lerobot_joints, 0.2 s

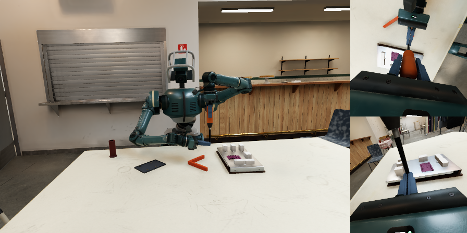R joints 43 22 -56 91 -71 43 -63, 451 101 96, -1 98 -19, 100 1 0, 1. L joints 113 30 -91 92 -69 100 -29, 452 109 265, 0 0 -100, -100 5 0, 34. Torso joints 290. Base. Camera 1565 -148 467, -98 6 -18, 6 100 -4
{"right_j1.pos": 42.6, "right_j2.pos": 21.8, "right_j3.pos": -55.6, "right_j4.pos": 91.3, "right_j5.pos": -71.1, "right_j6.pos": 43.5, "right_j7.pos": -62.8, "right_grip.pos": 1, "left_j1.pos": 113.1, "left_j2.pos": 30.0, "left_j3.pos": -90.5, "left_j4.pos": 92.3, "left_j5.pos": -69.4, "left_j6.pos": 99.8, "left_j7.pos": -28.6, "left_grip.pos": 31, "t1.pos": 289.8, "forward.pos": 0.0, "left.pos": 0.0, "turn_left.pos": 0.0}

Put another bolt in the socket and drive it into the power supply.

{"right_j1.pos": 42.4, "right_j2.pos": 21.7, "right_j3.pos": -55.3, "right_j4.pos": 91.6, "right_j5.pos": -70.7, "right_j6.pos": 43.2, "right_j7.pos": -63.2, "right_grip.pos": 0, "left_j1.pos": 112.9, "left_j2.pos": 29.6, "left_j3.pos": -90.7, "left_j4.pos": 92.1, "left_j5.pos": -69.6, "left_j6.pos": 99.7, "left_j7.pos": -28.8, "left_grip.pos": 0, "t1.pos": 290.0, "forward.pos": 0.0, "left.pos": -0.2, "turn_left.pos": 0.0}
